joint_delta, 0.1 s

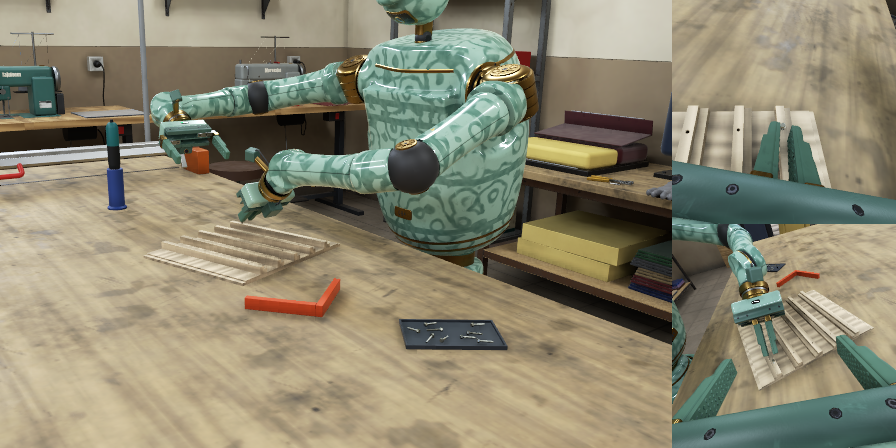R joints 75 66 -64 83 -61 90 -112, 534 -278 166, 0 92 -40, 100 0 0, 110. L joints 83 13 -92 92 -113 38 -19, 487 -153 46, 7 -78 -62, -100 -9 0, 11. Torso joints 212. Base. Camera 1206 1175 439, -57 -78 -26, -81 58 2

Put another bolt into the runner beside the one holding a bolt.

R500500500500500500500501 L509541509547486521547500 B500500500
